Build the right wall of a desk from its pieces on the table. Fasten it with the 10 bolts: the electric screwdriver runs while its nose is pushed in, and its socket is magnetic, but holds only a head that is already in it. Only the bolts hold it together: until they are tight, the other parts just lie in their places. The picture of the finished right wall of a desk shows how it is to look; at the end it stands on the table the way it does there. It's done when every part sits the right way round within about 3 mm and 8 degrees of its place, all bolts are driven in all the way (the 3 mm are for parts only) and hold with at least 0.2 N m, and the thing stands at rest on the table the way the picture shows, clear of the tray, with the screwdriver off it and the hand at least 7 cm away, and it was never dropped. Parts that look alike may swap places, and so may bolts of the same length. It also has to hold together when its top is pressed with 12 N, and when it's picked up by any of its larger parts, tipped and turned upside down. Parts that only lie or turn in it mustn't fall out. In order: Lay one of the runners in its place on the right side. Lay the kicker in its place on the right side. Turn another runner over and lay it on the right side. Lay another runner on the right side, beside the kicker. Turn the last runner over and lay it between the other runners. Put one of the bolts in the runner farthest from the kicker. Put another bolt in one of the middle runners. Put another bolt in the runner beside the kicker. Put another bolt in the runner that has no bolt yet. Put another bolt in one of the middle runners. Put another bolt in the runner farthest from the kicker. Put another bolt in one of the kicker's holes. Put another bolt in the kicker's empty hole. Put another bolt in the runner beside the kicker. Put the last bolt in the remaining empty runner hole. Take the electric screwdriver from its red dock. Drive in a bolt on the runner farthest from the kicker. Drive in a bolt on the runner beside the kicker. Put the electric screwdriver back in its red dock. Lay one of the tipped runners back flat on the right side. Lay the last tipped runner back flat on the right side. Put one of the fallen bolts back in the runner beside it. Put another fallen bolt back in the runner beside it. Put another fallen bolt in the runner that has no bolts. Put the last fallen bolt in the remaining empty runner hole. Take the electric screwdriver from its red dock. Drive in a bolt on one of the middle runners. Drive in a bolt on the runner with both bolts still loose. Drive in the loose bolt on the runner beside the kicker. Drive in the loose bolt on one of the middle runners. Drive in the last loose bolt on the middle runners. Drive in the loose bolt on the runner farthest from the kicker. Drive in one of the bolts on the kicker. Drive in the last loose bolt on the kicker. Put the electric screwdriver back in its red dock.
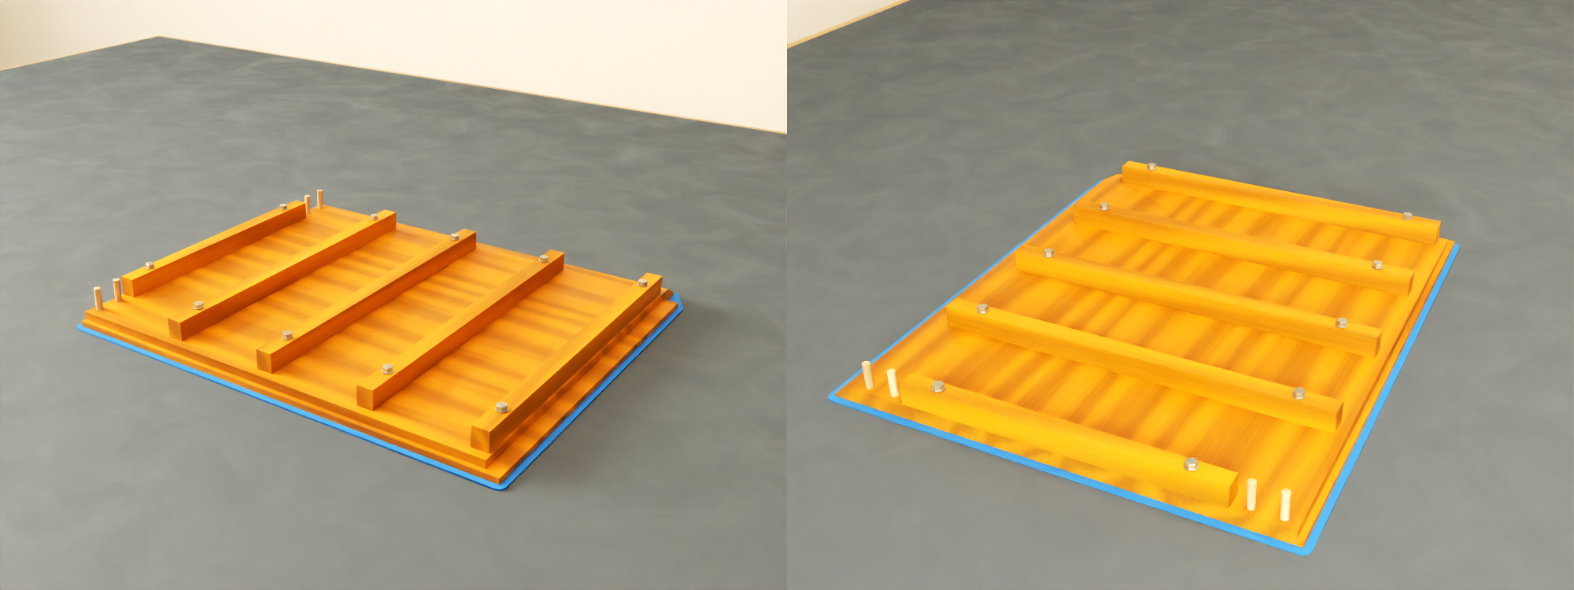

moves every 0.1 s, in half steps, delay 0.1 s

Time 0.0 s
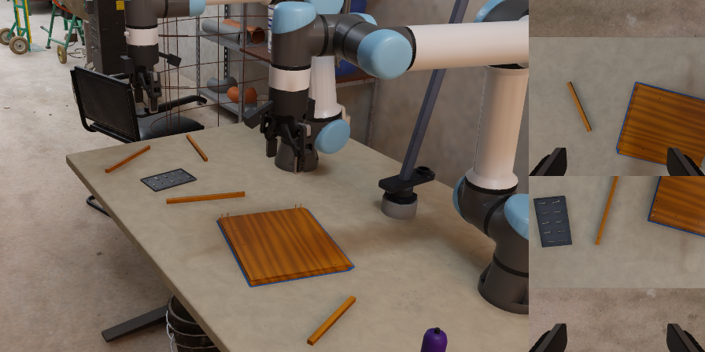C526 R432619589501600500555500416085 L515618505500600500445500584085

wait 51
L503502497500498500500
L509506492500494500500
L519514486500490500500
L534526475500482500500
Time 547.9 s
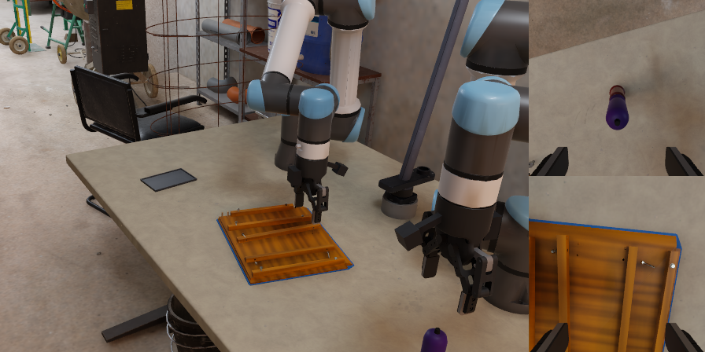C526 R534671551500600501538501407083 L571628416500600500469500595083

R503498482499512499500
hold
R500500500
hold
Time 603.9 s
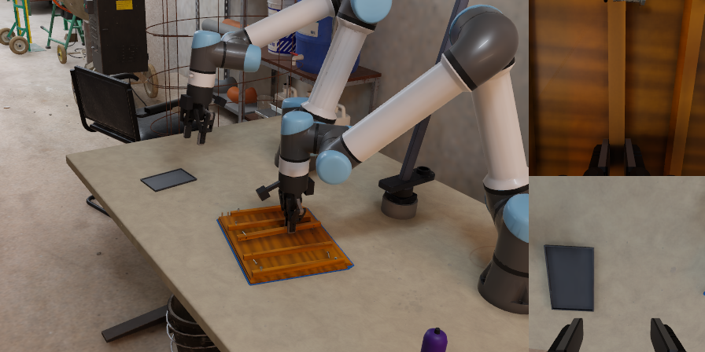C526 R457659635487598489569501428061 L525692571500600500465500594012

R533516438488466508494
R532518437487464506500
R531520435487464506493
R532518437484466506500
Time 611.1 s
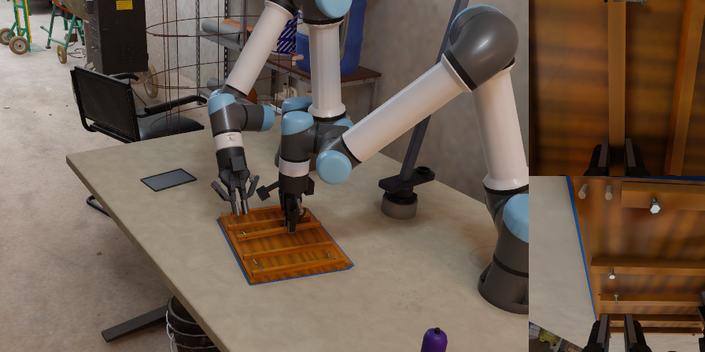C526 R493680571521580444594499535014 L525692571500600500465500594012

R503518489
R505526485
R507528483
R507526483
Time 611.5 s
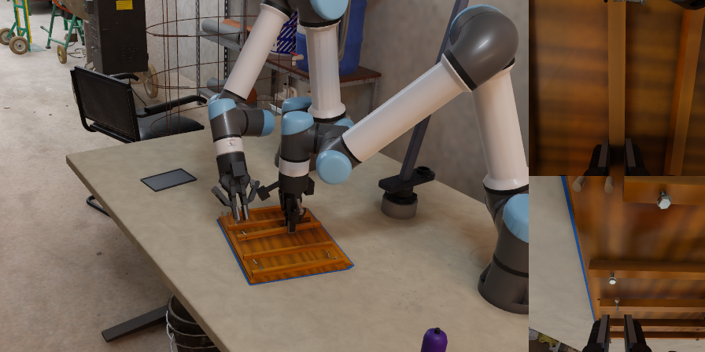C526 R493684568522580444594499535014 L525692571500600500465500594012

R505524485499500501500
R505518488
R503510492
R502506496
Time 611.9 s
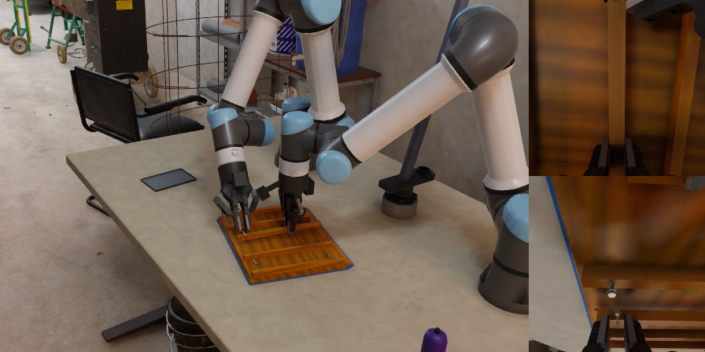C526 R495689565521580443594500535014 L525692571500600500465500594012

hold
hold
R499500501500500500487
hold
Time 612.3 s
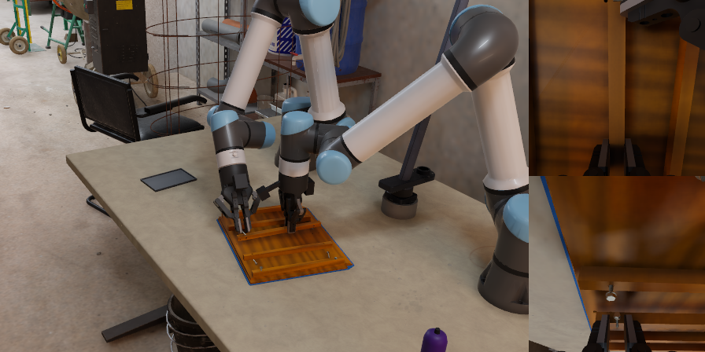C526 R495690565521580443594500535014 L525692571500600500465500594012

R500500500
hold
hold
hold
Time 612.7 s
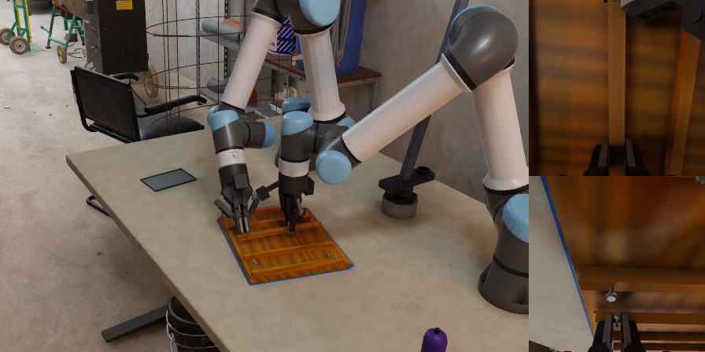C526 R495690565521580443594500535006 L525692571500600500465500594012

hold
hold
hold
hold
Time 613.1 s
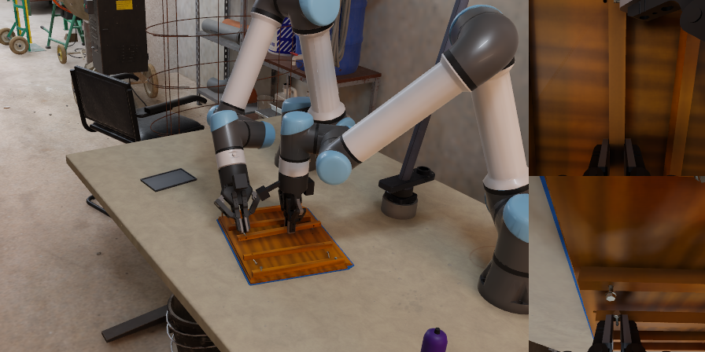C526 R495690565521580443594500535006 L525692571500600500465500594012

hold
hold
hold
R500500503
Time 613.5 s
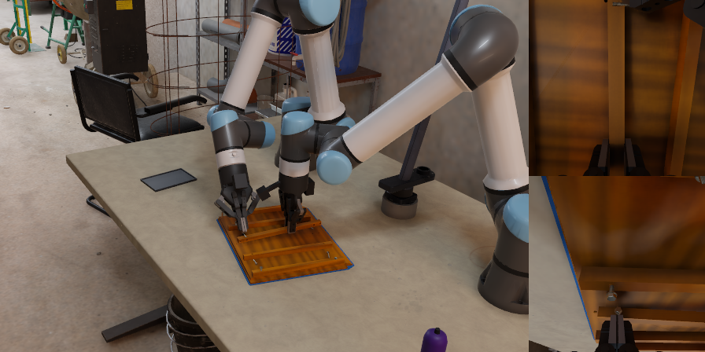C526 R495690565521580443594500535000 L526692571500600500465500594012

R500500500
hold
hold
hold
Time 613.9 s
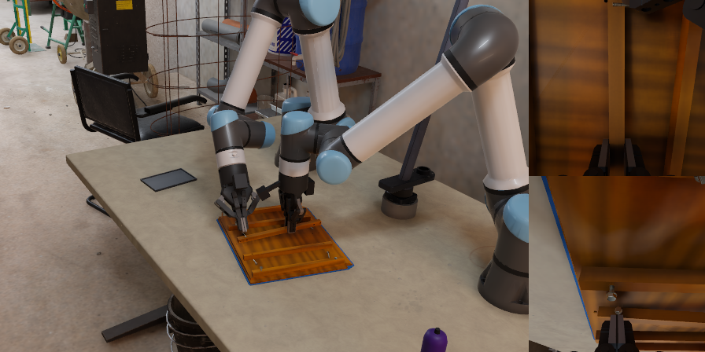C526 R495690565521580443594500535000 L525692571500600500465500594012

hold
hold
hold
hold
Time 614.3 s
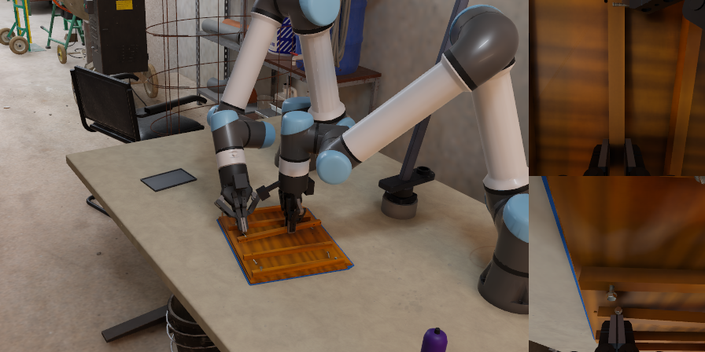C526 R495690565521580443594500535000 L525692571500600500465500594012

hold
hold
hold
hold
hold
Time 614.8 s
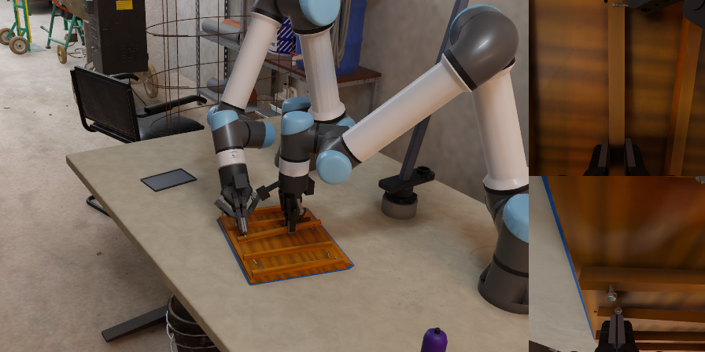C526 R495690565521580443594500535000 L525692571500600500465500594012

hold
hold
hold
hold
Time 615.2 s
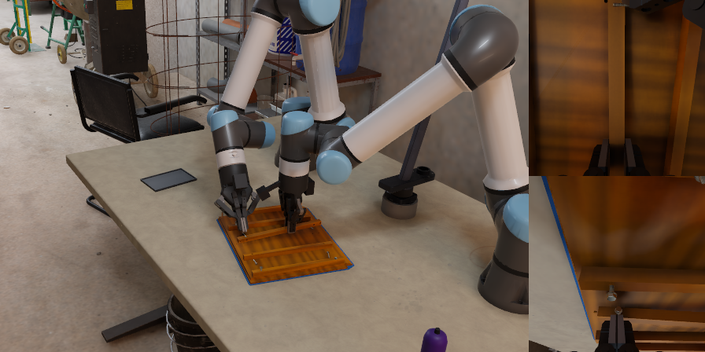C526 R495690565521580443594500535000 L525692571500600500465500594012

hold
hold
hold
hold
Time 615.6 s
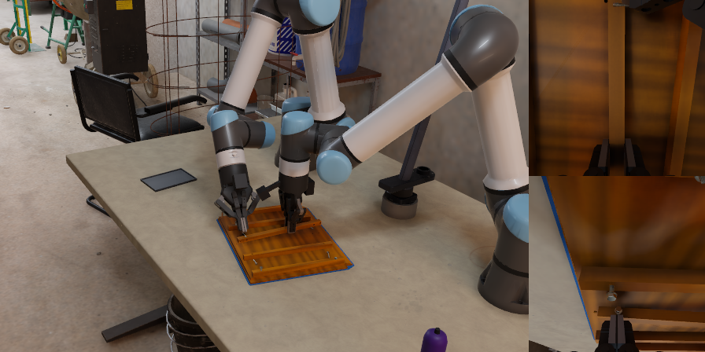C526 R495690565521580443594500535000 L525692571500600500465500594012

hold
hold
hold
hold
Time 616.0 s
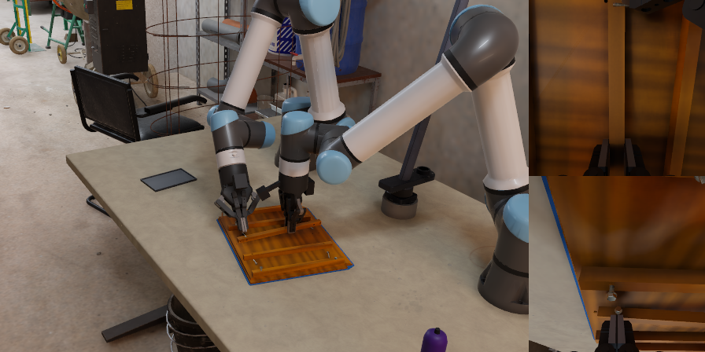C526 R495690565521580443594500535000 L525692571500600500465500594012

hold
hold
hold
hold
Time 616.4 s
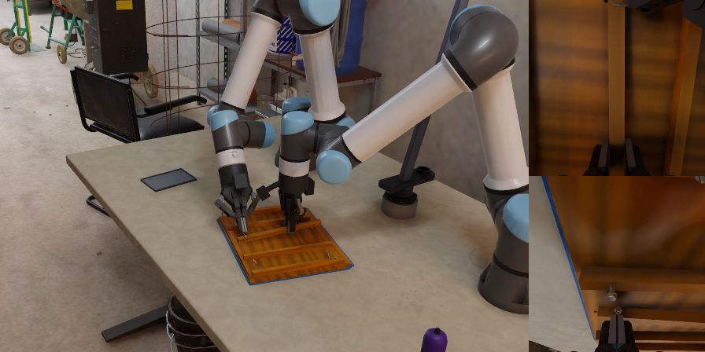C526 R495690565521580443594500535000 L525692571500600500465500594012

hold
hold
hold
hold
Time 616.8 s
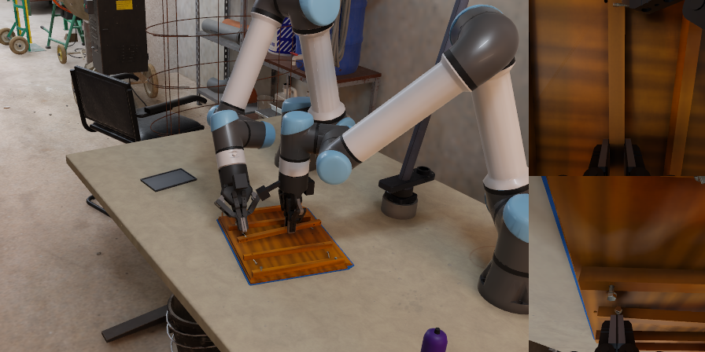C526 R495690565521580443594500535000 L525692571500600500465500594012

hold
hold
hold
hold
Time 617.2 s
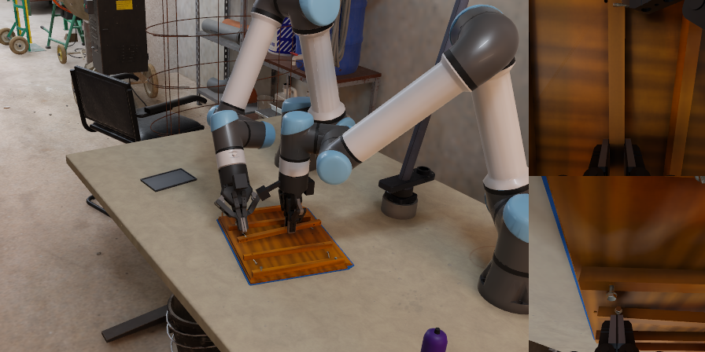C526 R495690565521580443594500535000 L525692571500600500465500594012

hold
hold
hold
hold
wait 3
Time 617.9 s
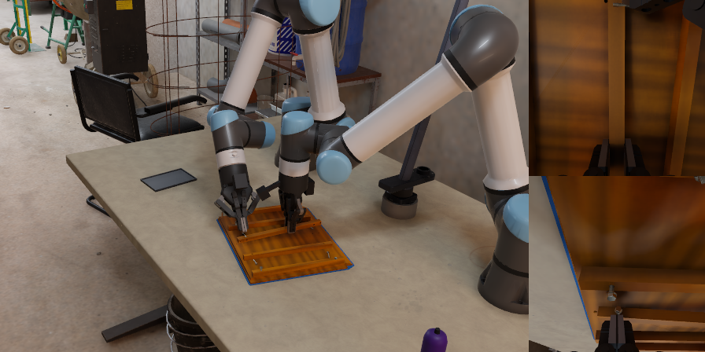C526 R495690565521580443594500535000 L525692571500600500465500594012

hold
hold
hold
hold
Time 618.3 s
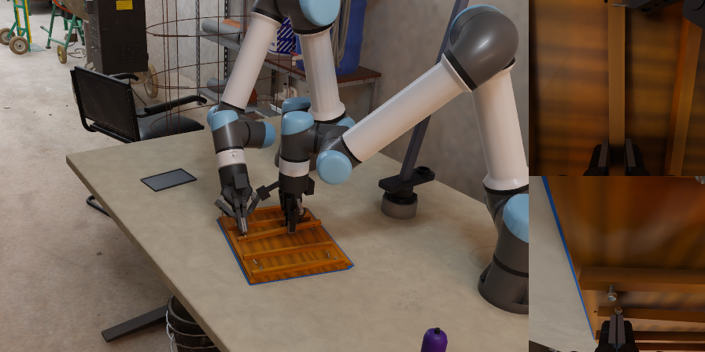C526 R495690565521580443594500535000 L525692571500600500465500594012

hold
hold
hold
hold
hold
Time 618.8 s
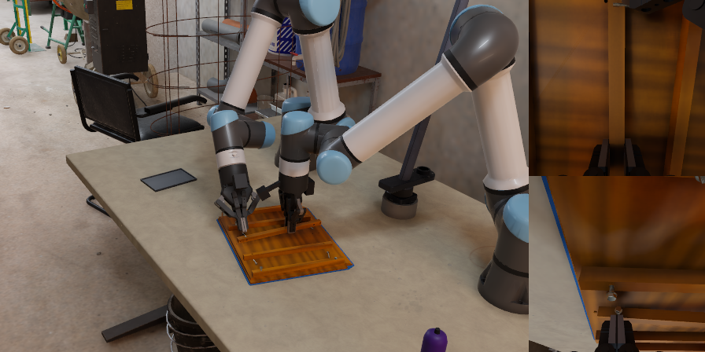C526 R495690565521580443594500535000 L525692571500600500465500594012

hold
hold
R500498503500500500514
R498492507500500500507
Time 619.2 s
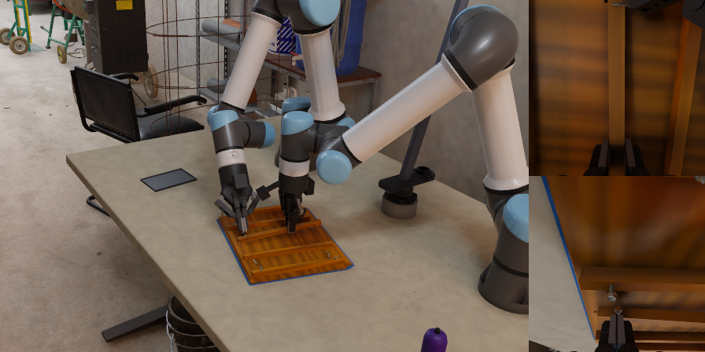C526 R495690565521580443594500535000 L525692571500600500465500594012

R497488508
R495486510500500500503
R497484511500500500509 L501502501
R497486508
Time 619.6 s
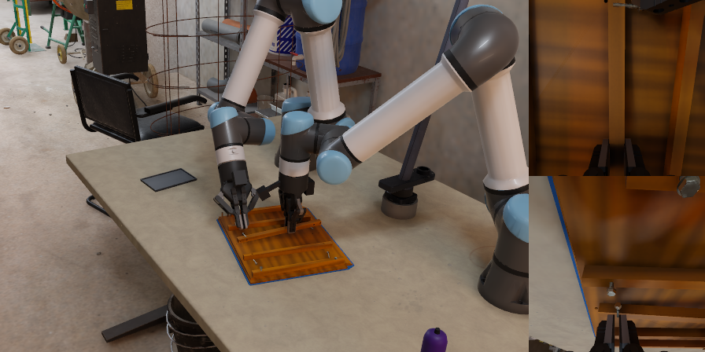C526 R494688566521580443594500535004 L525692571500600500465500594012

R497490505 L500502500
L500502500
L500504500
hold
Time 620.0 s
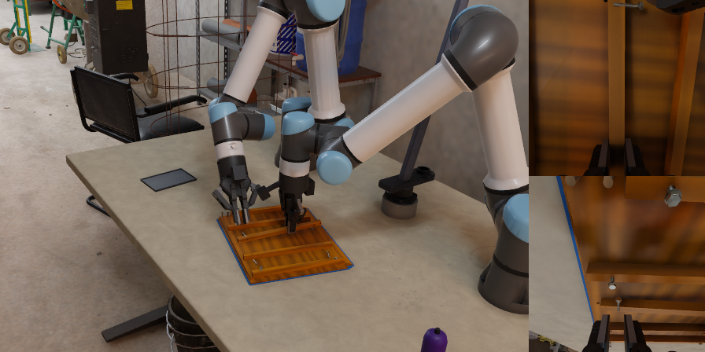C526 R494685568521580443594500535013 L526692572499600500465500594012

hold
hold
hold
hold
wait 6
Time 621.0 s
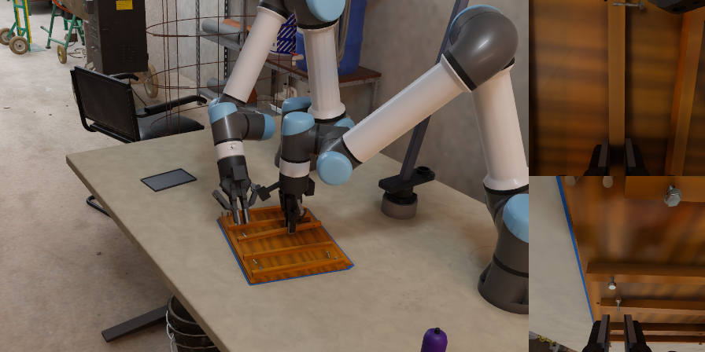C526 R494685568521580443594500535013 L526692572499600500465500594012

hold
hold
hold
hold
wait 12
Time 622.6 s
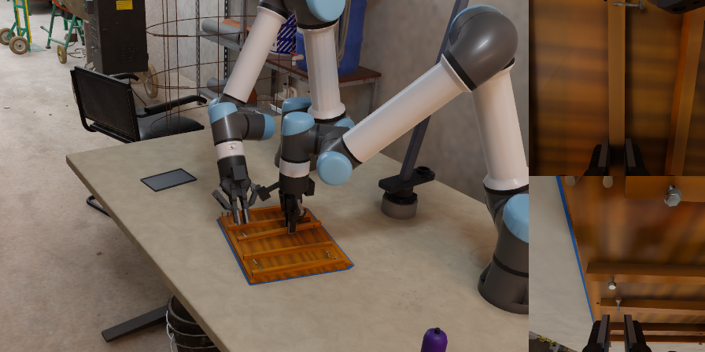C526 R494685568521580443594500535013 L526692572499600500465500594012

hold
hold
hold
hold
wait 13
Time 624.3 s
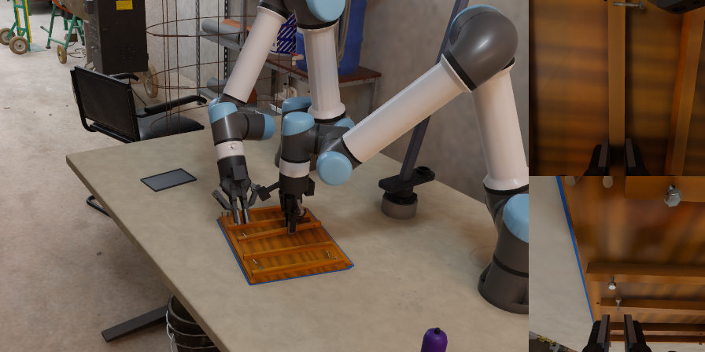C526 R494685568521580443594500535013 L526692572499600500465500594012

hold
hold
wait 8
R499504499
R502510496
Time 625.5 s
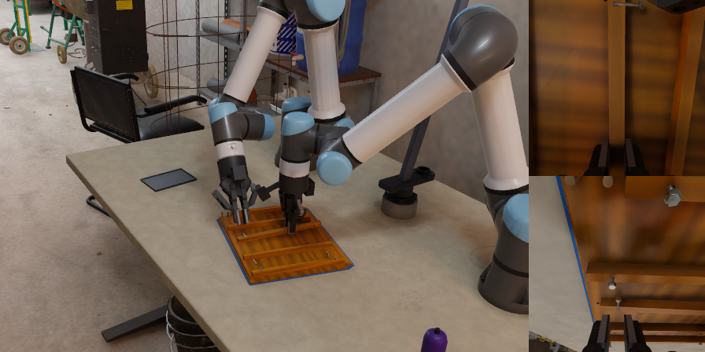C526 R494685568521580443594500535013 L526692572499600500465500594012

R504516496
R506518495
R505518493501500499500
R503516492
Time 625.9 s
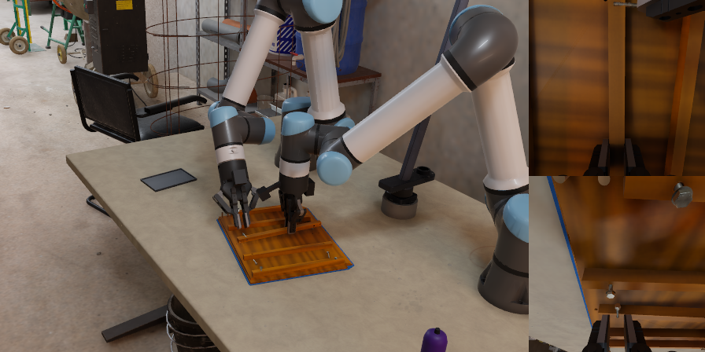C526 R494688567521580443594500535013 L526692572499600500465500594012

R502514493
R502510496
R502506496
hold
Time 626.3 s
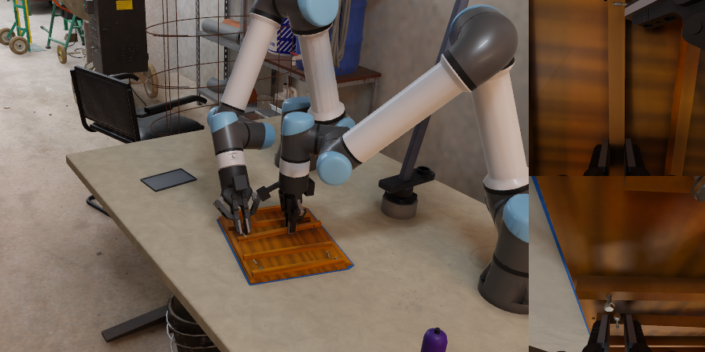C526 R495691565522580444594499535013 L526692572499600500465500594012

R500502500
R500502500500500500487
R500500500
hold
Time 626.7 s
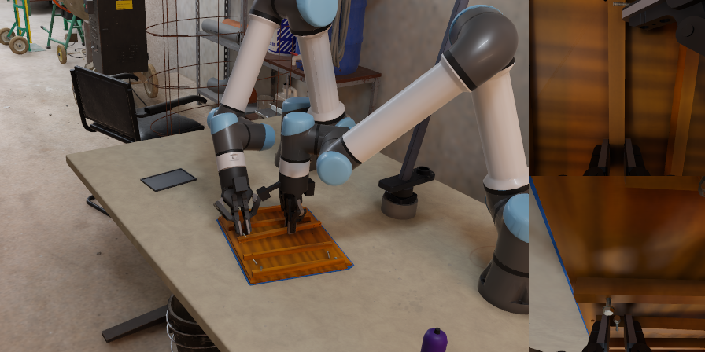C526 R495692565522580444594499535012 L526692572499600500465500594012

hold
hold
R500498500500498500500
hold
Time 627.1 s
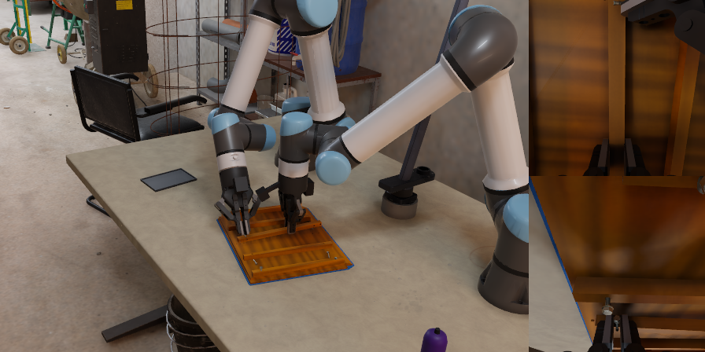C526 R495692565521580444594500535006 L525692572500600501465500594012

hold
R499500501
hold
hold
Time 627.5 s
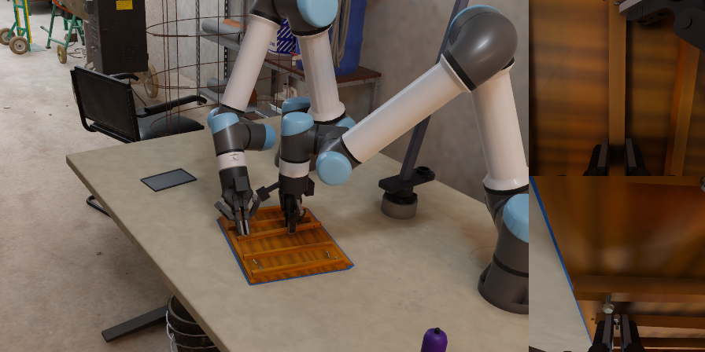C526 R495692565521580444594500535006 L525692572500600501465499594013

hold
hold
hold
hold
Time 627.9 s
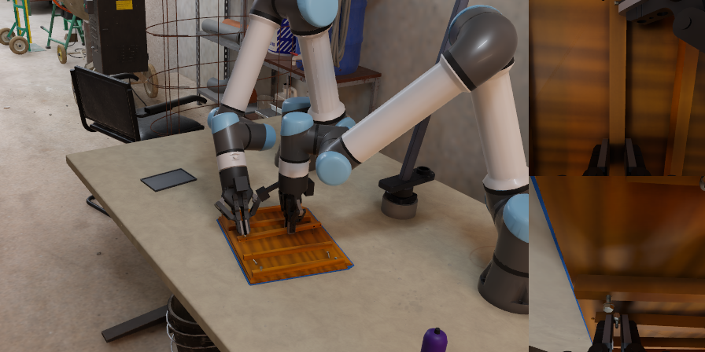C526 R495692565521580444594500535006 L525692572500600501466499594012

hold
R500500500 L500500500500500500500
hold
hold
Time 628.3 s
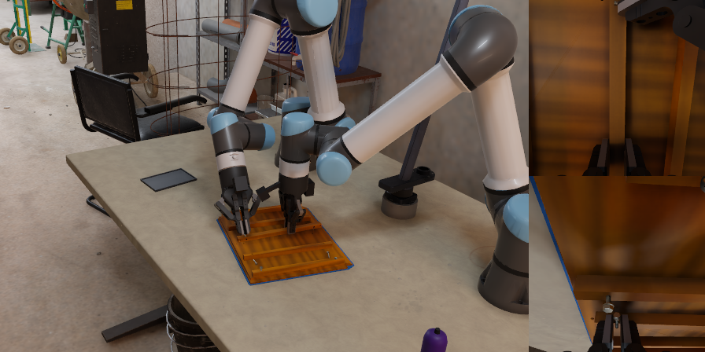C526 R495692565522580444593500536006 L525693572499600500466499594013

hold
hold
R500512497
hold
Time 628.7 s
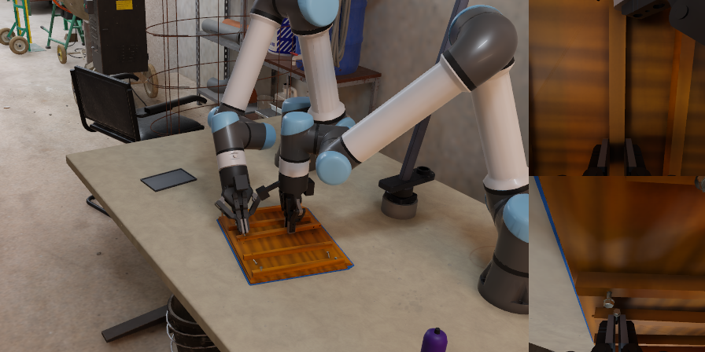C526 R495691565520580443594501535002 L525692572500600501467499594012

hold
hold
hold
hold
